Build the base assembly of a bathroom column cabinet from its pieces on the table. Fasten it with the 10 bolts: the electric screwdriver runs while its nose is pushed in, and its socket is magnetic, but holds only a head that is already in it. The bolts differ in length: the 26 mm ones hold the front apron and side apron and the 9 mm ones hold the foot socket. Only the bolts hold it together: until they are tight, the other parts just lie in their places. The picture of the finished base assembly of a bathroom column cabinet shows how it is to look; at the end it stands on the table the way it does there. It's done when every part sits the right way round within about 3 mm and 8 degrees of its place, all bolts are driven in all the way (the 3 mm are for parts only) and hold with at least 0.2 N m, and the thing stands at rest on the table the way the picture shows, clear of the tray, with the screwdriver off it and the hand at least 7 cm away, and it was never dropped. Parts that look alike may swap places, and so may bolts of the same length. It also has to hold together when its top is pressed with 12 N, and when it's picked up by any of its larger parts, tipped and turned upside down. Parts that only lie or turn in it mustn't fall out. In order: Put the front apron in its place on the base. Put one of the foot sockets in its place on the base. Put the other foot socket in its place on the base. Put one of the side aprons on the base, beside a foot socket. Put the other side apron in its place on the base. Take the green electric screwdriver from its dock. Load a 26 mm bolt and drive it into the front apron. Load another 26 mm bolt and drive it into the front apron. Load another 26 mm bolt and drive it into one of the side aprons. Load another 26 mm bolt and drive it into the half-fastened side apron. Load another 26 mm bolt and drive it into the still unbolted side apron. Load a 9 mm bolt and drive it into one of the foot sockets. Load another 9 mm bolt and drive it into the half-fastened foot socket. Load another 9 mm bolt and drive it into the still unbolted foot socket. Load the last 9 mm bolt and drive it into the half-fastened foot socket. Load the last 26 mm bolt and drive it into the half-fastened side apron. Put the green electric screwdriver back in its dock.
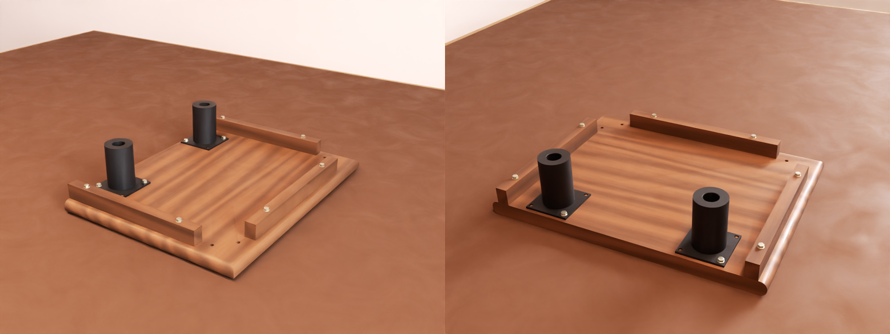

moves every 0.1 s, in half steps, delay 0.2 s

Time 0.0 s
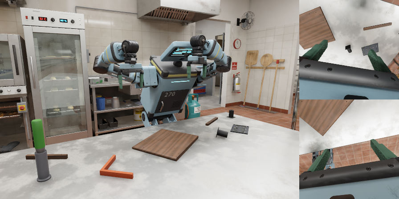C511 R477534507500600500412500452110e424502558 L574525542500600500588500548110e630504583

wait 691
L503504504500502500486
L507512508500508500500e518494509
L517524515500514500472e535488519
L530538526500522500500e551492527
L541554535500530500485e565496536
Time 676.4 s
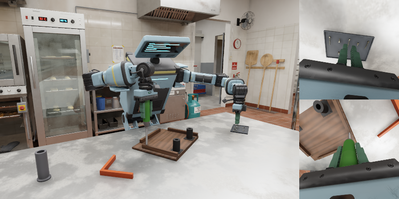C511 R498563462500600499431500427034e429523493 L641598540500600500558500581010e640536616

hold
hold
hold
hold
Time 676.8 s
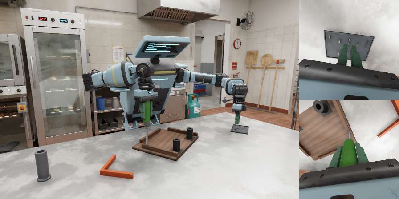C511 R498564462500600499431500427034e429523493 L641598540500600500558500581010e641536616

R497510501
hold
hold
hold
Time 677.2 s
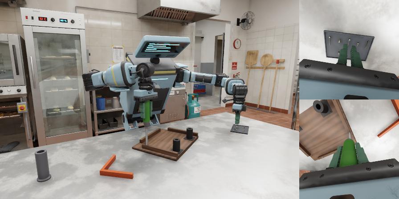C511 R498564462500600499431500427034e429523493 L641598540500600500558500581010e640536616

R499510502
hold
R500512500
hold
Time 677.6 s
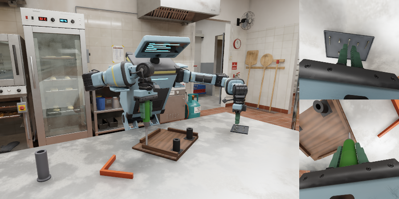C511 R498564462500600499431499427034e428524493 L641598540500600500558500581010e641536616

hold
hold
hold
hold
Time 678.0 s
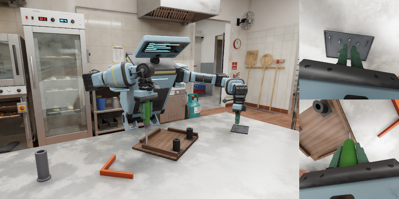C511 R498564462500600499431500427034e429524493 L641598540500600500558500581010e640536616

hold
R497510501
hold
hold
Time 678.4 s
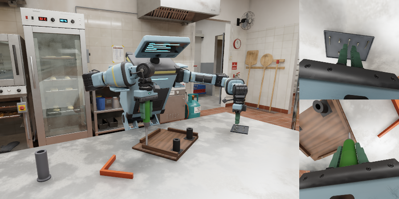C511 R498564462500600499431500427034e429524493 L641598540500600500558500581010e640536616

hold
R499510502
hold
hold
